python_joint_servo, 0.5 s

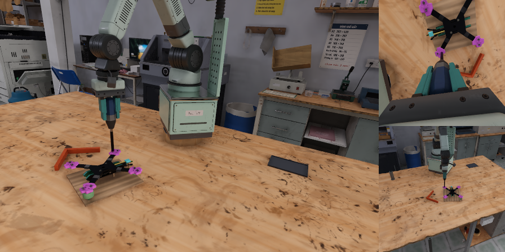R joints -32 28 2 124 -3 28 107, 322 187 955, 0 -1 -100, 94 34 0, 34. Camera 286 953 1220, -29 -88 -37, -96 29 7
arm.servo_j([-0.566, 0.484, 0.037, 2.168, -0.046, 0.492, 1.863])
arm.gripper.move(0.034)

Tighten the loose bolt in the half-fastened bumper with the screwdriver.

arm.servo_j([-0.564, 0.497, 0.039, 2.165, -0.044, 0.484, 1.860])
arm.gripper.move(0.024)
